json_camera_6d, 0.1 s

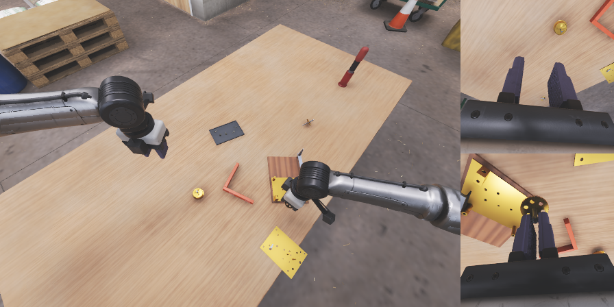R 200 152 604, -6 49 87, -64 65 -41, 8. L -205 -10 493, 0 50 87, 99 12 -7, 34. Base. Head 8 60. Camera 714, 0 -50 -87
{"right": {"position": [0.200, 0.152, 0.604], "rotation": [0.762, 0.583, -0.281, -0.645, 0.645, -0.410], "gripper": 0.008}, "left": {"position": [-0.205, -0.010, 0.493], "rotation": [0.137, -0.859, 0.493, 0.991, 0.119, -0.068], "gripper": 0.034}, "base": [0.000, 0.000, 0.000], "head": [0.145, 1.045]}

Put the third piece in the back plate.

{"right": {"position": [0.240, 0.126, 0.619], "rotation": [0.595, 0.704, -0.388, -0.803, 0.510, -0.308], "gripper": 0.000}, "left": {"position": [-0.205, -0.010, 0.493], "rotation": [0.137, -0.859, 0.493, 0.991, 0.119, -0.068], "gripper": 0.034}, "base": [0.000, 0.000, 0.000], "head": [0.145, 1.045]}
